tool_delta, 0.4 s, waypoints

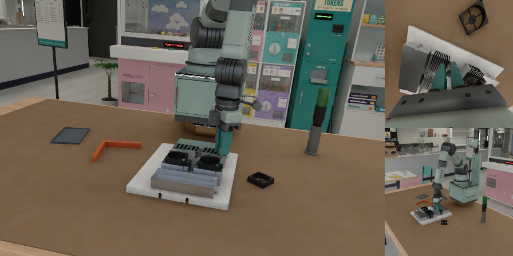R 110 347 828, 0 100 0, 38 0 -93, 15. Camera 428, 2 33 94, 100 -7 0

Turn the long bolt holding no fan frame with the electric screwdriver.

R500500495499501500506
